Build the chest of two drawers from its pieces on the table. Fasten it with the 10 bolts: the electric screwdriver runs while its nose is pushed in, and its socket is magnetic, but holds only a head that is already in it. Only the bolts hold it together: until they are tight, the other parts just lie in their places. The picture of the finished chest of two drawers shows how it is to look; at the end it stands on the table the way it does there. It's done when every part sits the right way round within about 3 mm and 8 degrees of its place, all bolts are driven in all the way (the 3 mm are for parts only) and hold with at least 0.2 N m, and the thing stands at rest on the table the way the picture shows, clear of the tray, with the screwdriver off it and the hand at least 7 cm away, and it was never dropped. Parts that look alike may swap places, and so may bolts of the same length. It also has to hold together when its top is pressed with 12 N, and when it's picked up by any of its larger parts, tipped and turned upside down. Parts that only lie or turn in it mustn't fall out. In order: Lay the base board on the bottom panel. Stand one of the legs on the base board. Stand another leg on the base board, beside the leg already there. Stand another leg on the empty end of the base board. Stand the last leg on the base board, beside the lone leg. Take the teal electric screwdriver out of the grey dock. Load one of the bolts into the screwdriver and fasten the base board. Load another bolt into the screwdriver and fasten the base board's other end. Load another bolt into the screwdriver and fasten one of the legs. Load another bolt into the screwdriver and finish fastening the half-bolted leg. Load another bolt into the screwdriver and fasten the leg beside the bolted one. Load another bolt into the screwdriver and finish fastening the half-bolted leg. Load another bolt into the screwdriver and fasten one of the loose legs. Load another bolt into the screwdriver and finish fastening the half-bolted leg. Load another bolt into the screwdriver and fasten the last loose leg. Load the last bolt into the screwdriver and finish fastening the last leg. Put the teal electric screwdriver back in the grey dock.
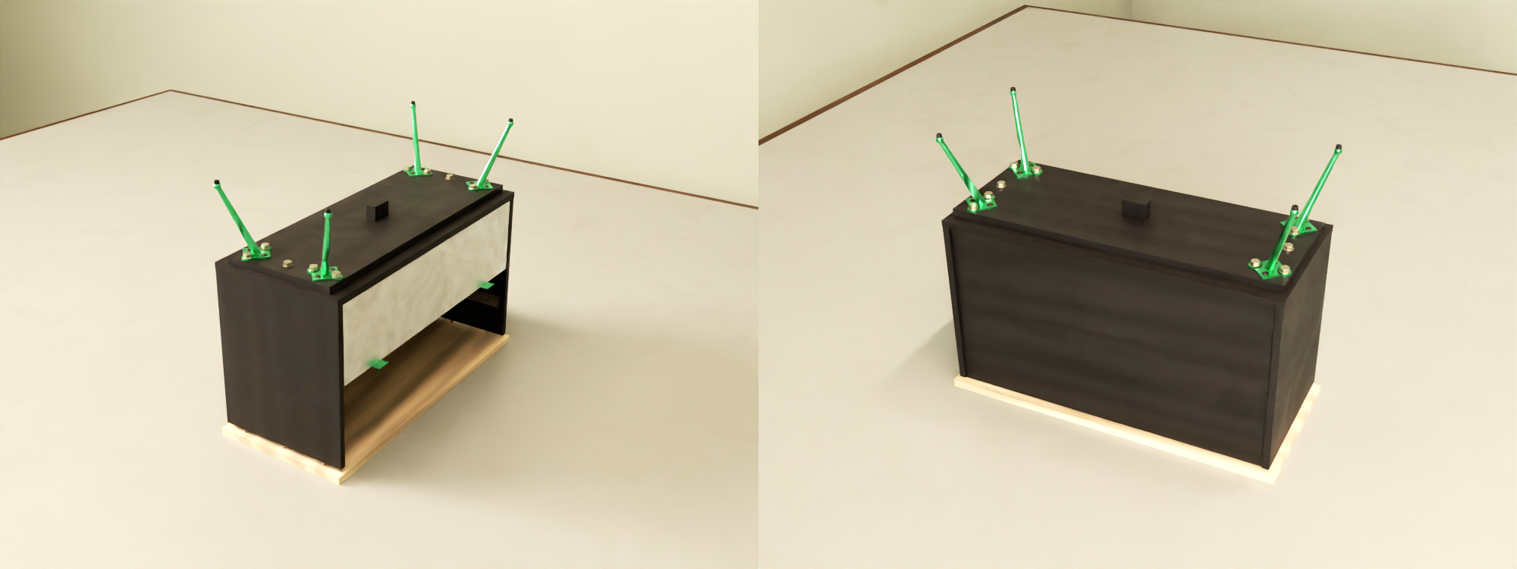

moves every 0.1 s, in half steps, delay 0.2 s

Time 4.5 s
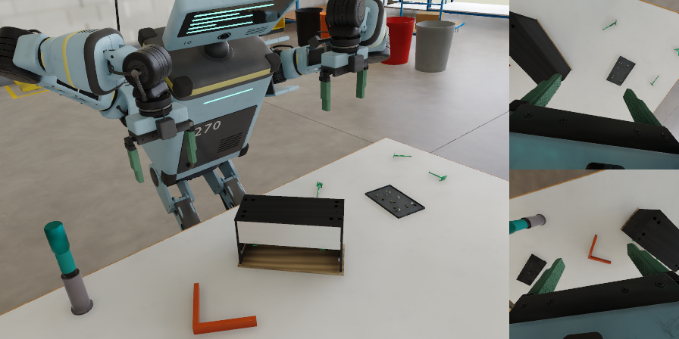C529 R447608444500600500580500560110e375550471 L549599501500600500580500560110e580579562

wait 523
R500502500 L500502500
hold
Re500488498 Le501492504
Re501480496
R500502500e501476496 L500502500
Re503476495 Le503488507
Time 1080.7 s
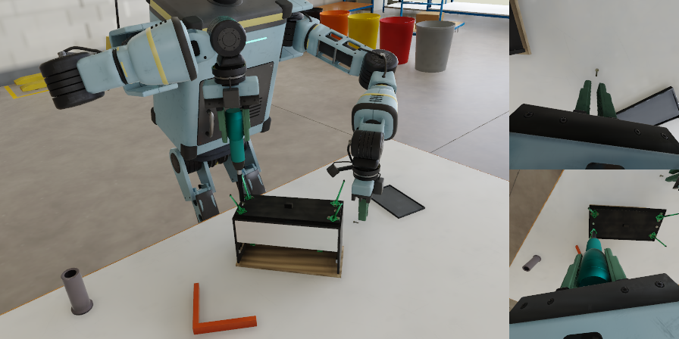C529 R483600459500600498600500504037e408559451 L562677488500600500540500592012e584597557

hold
hold
hold
hold
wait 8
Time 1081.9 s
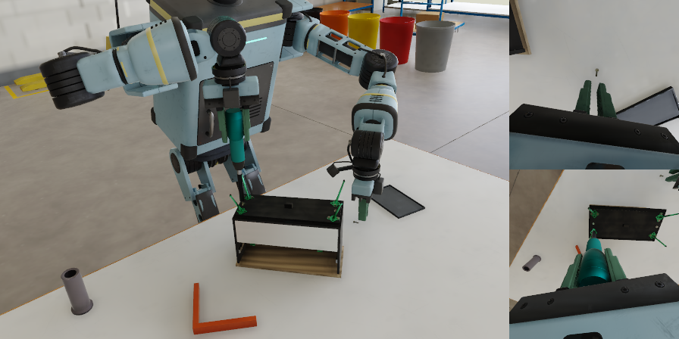C529 R483600459500600498600500504037e408559451 L562677488500600500540500592012e584597557

hold
hold
hold
hold
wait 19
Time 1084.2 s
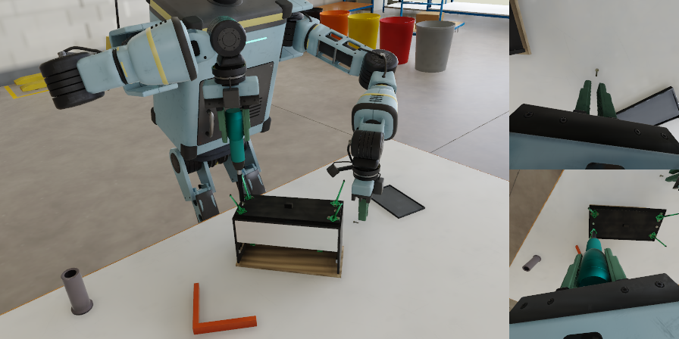C529 R483600459500600498600500504037e408559451 L562677488500600500540500592012e584597557

hold
hold
hold
hold
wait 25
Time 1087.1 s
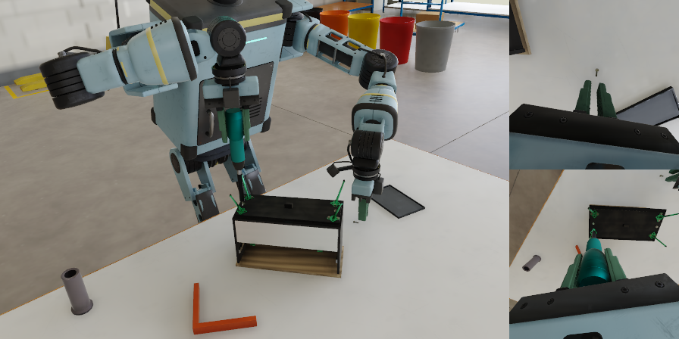C529 R483600459500600498600500504037e408559451 L562677488500600500540500592012e584597557

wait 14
R500500500
R500506500 L500504500500496500500
R500512500 L498506502500490500500
R500514502 L495508505500484500500
R500514502 L492510507500480500500
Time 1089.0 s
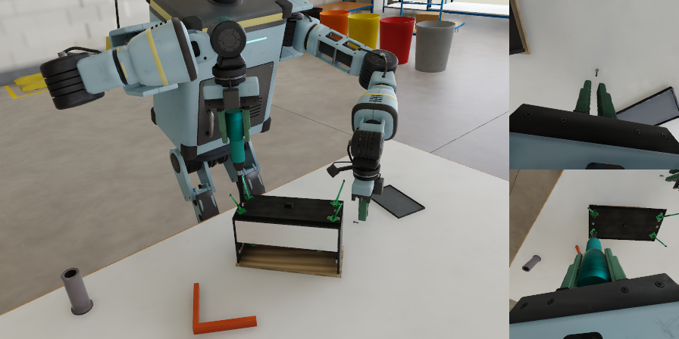C529 R483602459500600498600500504037e408560451 L562677488500600500538500592012e584597557

R500508502 L495516505500482500500
R501500504 L495518503500486500500
R501496504 L498518502
R501496504 L498514502
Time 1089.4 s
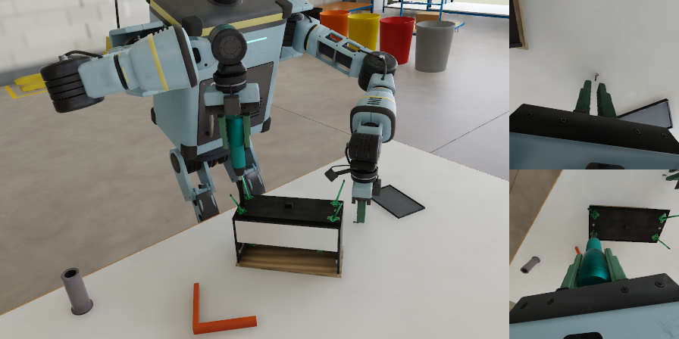C529 R483604459500600498600500504037e408561450 L560680489500600501526499597012e583599557

R500498502 L500510502
R498498498 L500508500
R495498493
R495498493 L502506500500498500489
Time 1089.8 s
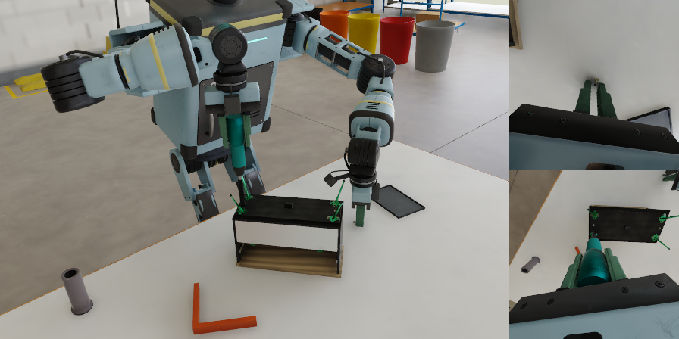C529 R483604460500600497600500504037e408561450 L560683489500600500524500597012e582600557

R501498496
R506500499 L502506502500500500500
R510498502
R509496504
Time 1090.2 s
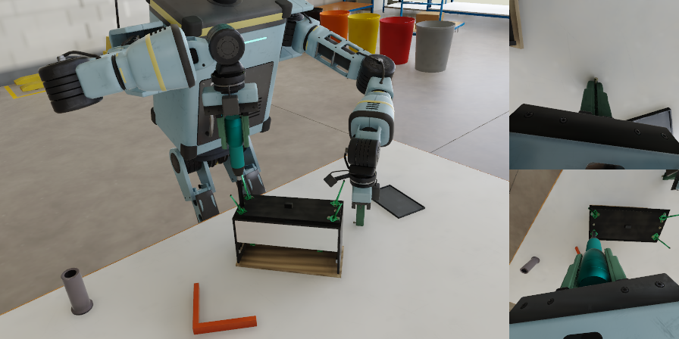C529 R483604459500600498600500504037e408561450 L560683488500600500523500597002e582600557

R503496505
R495498503
R491498502
R490498500
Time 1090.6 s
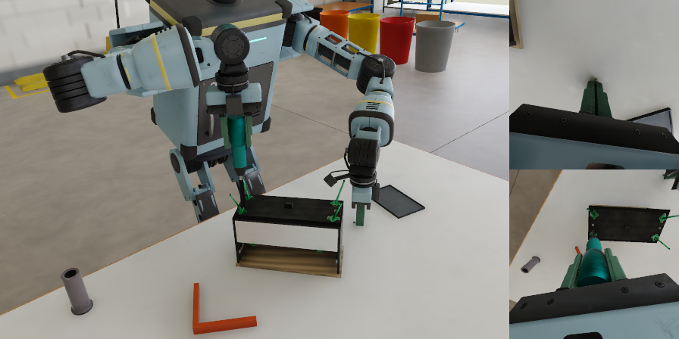C529 R484604460499600497600501504037e408561450 L560683488500600500523500597002e582600557

R497498497
R503498497
R507498495
R507498495
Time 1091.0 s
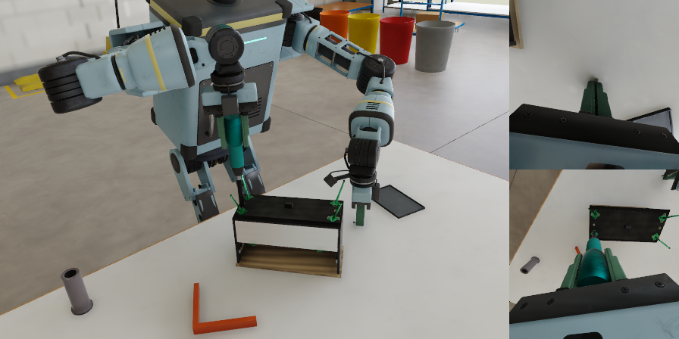C529 R483604459501600498600499504037e407561451 L560683488500600500523500597002e582600557

R504498499
R499498504
R497496505
R494496507
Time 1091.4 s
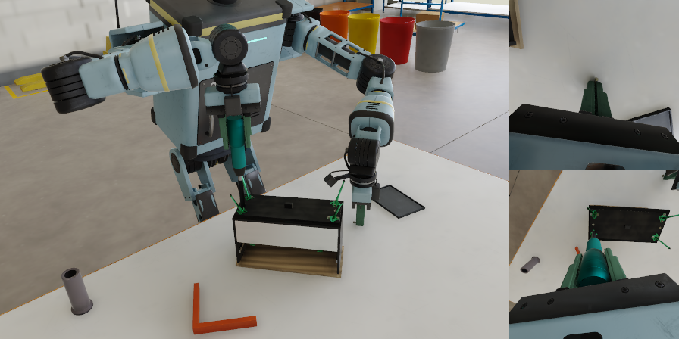C529 R484604459500600498600501504037e408561450 L560683488500600500523500597002e582600557

R497498503
hold
R501500496
hold
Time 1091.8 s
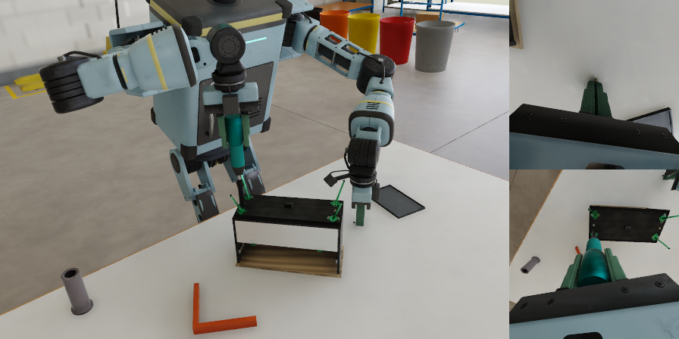C529 R483604460500600497600500504037e407561450 L560683488500600500523500597002e582600557

R500498498
hold
hold
hold
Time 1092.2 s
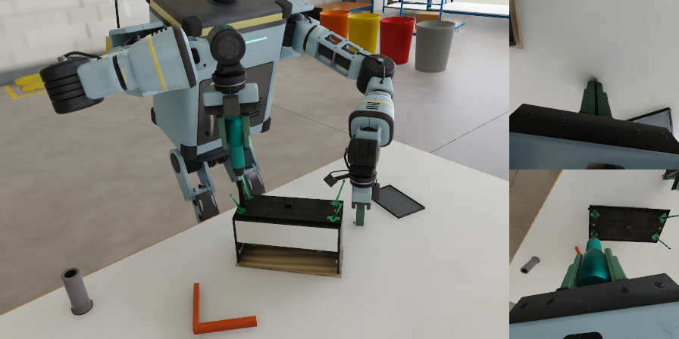C529 R483604459500600498600500504037e407561450 L560683488500600500523500597002e582600557

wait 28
R500500500 L500502502
R500504500 L500494500
R500506500 L499480496500498502500
R500508500 L491456492497494505500
R500512500 L480440488494488511500
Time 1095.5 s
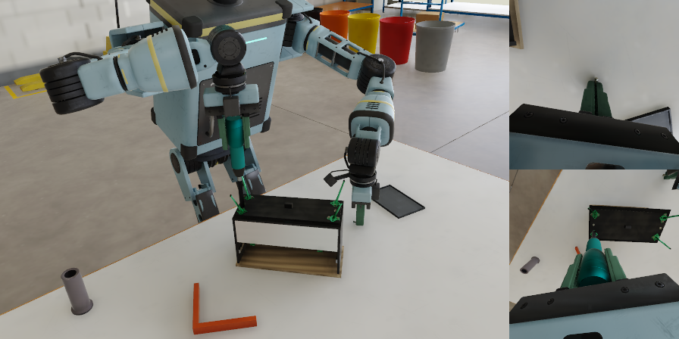C529 R483605459500600498600500504037e407562450 L560681488500600500523500597002e583599557

R502514500 L469430481492480517500
R502514500 L460428477491476523500
L453428472491474525500
R500510498 L450432467493472525500
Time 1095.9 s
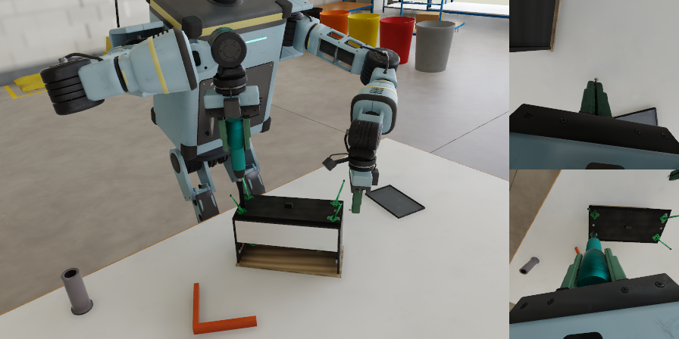C529 R483606459500600498600500504037e408562450 L554666485488599493509508599002e586595559

L446434464492472527500
L442436463492474529500
R500510500 L440438465494474529500
L440438465496474528500
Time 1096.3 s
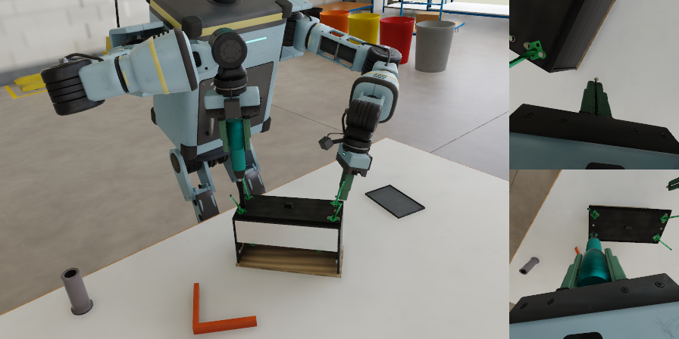C529 R483606459500600498600500504037e408562450 L542652477471594483486514598002e586593558

L440434465498474530500e491490486
R498508500 L440432463498476530500
L443432461498476530500
L447440460500476531500
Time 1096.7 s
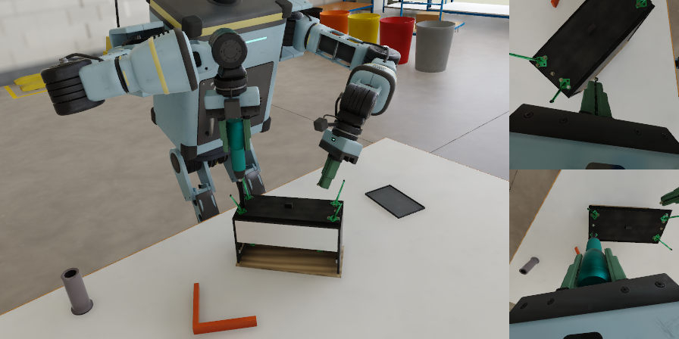C529 R483606459500600498600500504037e408562450 L529637470456586474465510593002e584592555

L447456462500480527500
R498508500 L449478469502486521500
R498508498 L453514473499492514500
L458542477498496508500
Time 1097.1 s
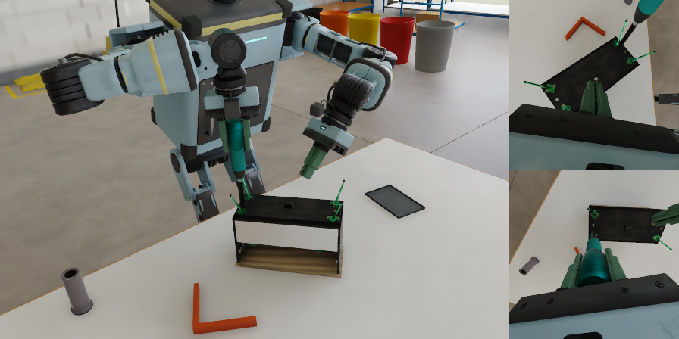C529 R483606459500600498600500504037e407562450 L517628462444576467450501587002e579593550

R498510500 L468554479
R500510500 L477550483
R500510500 L486540491
R500510502 L493528496
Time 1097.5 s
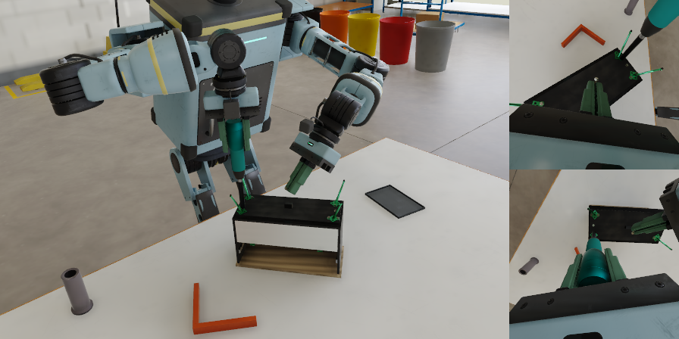C529 R483606459500600498600500504037e407563450 L510637457442574466449500586002e573598547

L498516498
R500508500 L500510498
hold
hold
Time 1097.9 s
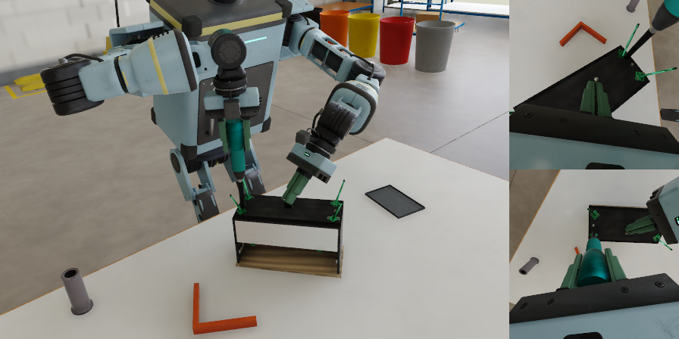C529 R483607460500600497600500504037e407562450 L509641457442574465449500586002e571600547

R498510500 L500510500
hold
R500510498
hold
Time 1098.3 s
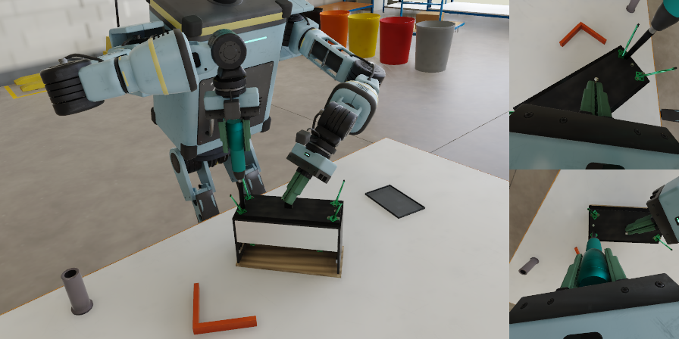C529 R483607460500600497600500504037e407563450 L509641457442574465449500586002e571600547

R500510498
hold
R498510500
hold
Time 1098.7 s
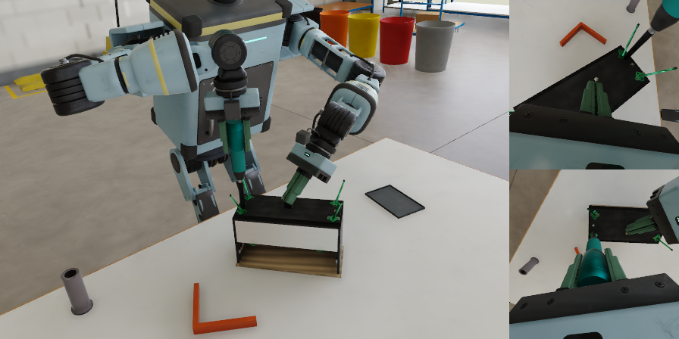C529 R483607459500600498600500504037e408563450 L509641457442574465449500586002e571600547

R500510500
hold
R500512500
hold
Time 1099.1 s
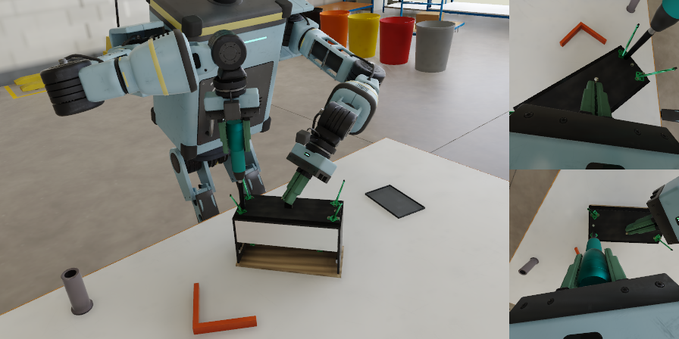C529 R483607459500600497600500504037e408563450 L509641457442574465449500586002e571600547

R498512498
Re496498501
R500512498
R500512500
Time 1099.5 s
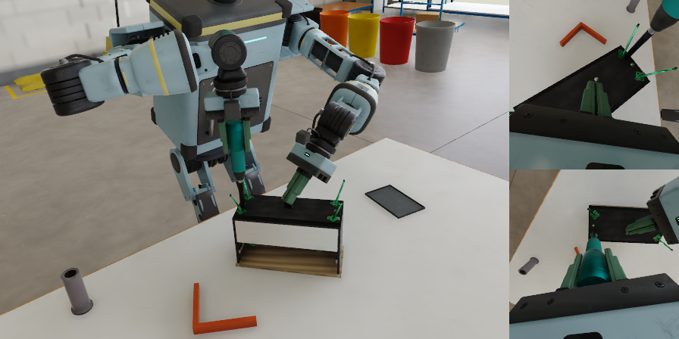C529 R483607459500600497600500504037e407562450 L509641457442574465449500586002e571600547

hold
hold
hold
hold
